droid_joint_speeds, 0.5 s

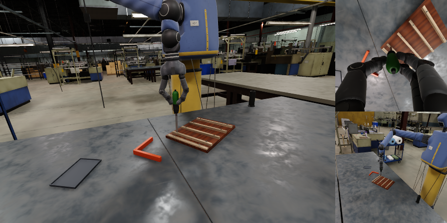R joints 99 55 -123 99 -63 3 60, 733 -449 190, -1 3 -100, 31 95 3, 16, tips 0 -20 176, 15 21 178, -15 14 177. Torso joints 859. Base. Camera 1408 -690 374, -91 27 -31, 30 95 -6

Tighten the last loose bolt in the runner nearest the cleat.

[0.03, 0.01, 0.02, 0.01, -0.05, 0.02, 0.01, 1.00, 0.000, 0.000, 0.000, 0.000, 0.000, 0.000, 0.000, 0.000, 0.000, 0.000, 0.000, 0.000, 0.000]
